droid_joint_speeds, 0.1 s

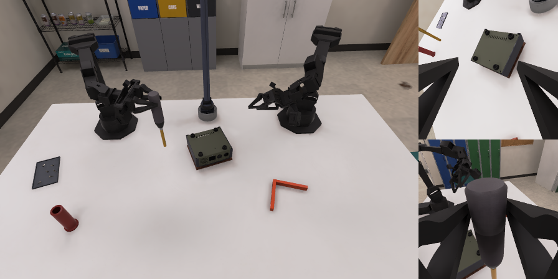R joints 23 -11 109 87 57 86, 370 -157 370, 18 98 -12, 98 -18 0, 35. L joints 26 -11 109 54 76 46, 287 180 267, -20 -77 -60, -58 59 -56, 66. Camera 974 6 810, -70 0 -71, 2 100 -2

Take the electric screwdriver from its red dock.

[0.57, 0.19, -0.09, 0.07, -0.14, -0.09, 0.62, 0.20, 0.18, 0.04, 0.82, -0.23, 0.70, 0.01]
